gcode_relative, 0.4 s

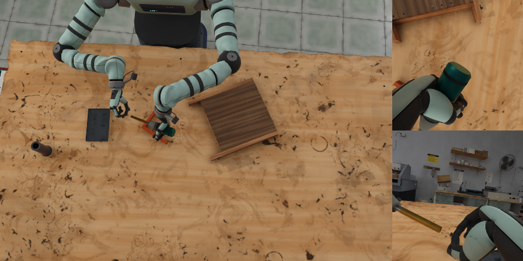R 640 -122 115, 56 46 -69, 81 -49 33, 0, tips 15 33 90, 16 43 91, 6 37 58. L 732 12 147, 78 -48 -41, 29 -31 91, 0, tips 15 -43 99, 19 -44 104, 4 -34 99. Base. Camera 1035 175 1466, -25 -1 -97, -5 100 1

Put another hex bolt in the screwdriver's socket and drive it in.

T1 G91 G1 X4.2 Y12.1 Z5.0 A-3.2 B1.5 C-1.1 S0.4
